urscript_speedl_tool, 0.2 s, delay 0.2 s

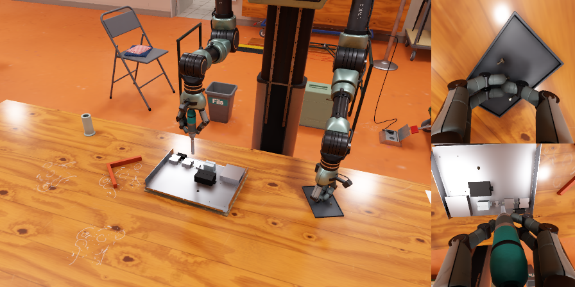R -69 646 1020, -3 100 -1, -93 -2 36, 19, tips 0 -18 145, 12 20 146, -12 16 146. L 372 825 863, 1 100 0, -75 1 -66, 0, tips 0 6 128, 12 -4 130, -12 -4 129. Base. Camera 827, 1 57 82, 100 -2 0

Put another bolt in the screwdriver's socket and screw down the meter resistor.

speedl(in_tool([0.112, -0.107, -0.055, 0.61, 0.09, -0.41]), a=5) # right
rq_move(247) # right
set_thumb([0.000, 0.000, 0.000]) # right
set_index([0.000, 0.000, 0.000]) # right
set_middle([0.000, 0.000, 0.000]) # right
speedl(in_tool([-0.020, 0.060, -0.171, -0.12, -0.18, 0.48]), a=5) # left
rq_move(255) # left
set_thumb([0.000, -0.005, -0.003]) # left
set_index([0.000, 0.000, 0.000]) # left
set_middle([0.000, 0.000, 0.000]) # left
set_base([0.000, 0.000, 0.00])
